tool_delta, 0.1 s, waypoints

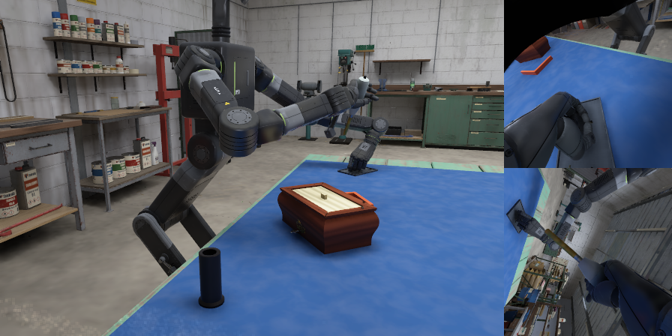R 383 81 1210, 95 13 29, -25 -28 93, 0, tips 18 67 115, 21 79 126, 5 42 121, -12 59 120, -27 79 109. L 426 403 1568, -18 96 20, 64 -4 77, 0, tips 18 -40 105, 19 -54 107, 7 -45 63, -10 -43 56, -22 -42 51. Base. Camera 401, 0 24 97, 100 1 0

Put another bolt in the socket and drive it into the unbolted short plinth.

R500500501500501500500t502521485i500495500m501490494r500500500l500500500 L502501497501500501500t500504500i500497500m500501505r500502503l501502502 B500500500
